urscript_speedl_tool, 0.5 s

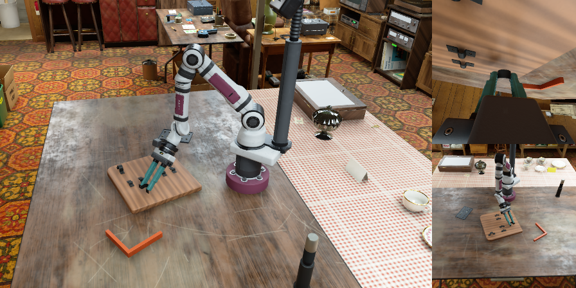R -225 879 1129, -47 70 -54, 75 0 -66, 24. Camera 932, 2 52 85, 100 -3 0

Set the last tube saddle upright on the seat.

speedl(in_tool([-0.115, 0.014, -0.034, -0.19, -0.17, -0.04]), a=5)
rq_move(209)
